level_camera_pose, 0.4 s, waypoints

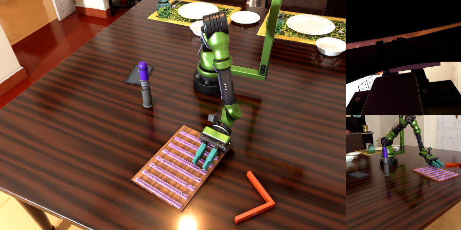R 58 777 604, -56 33 -76, 81 0 -59, 28. Camera 819, -3 68 74, 100 4 0
R515694401444533424581500441028

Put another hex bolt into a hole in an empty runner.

R514694402442534426579500438031
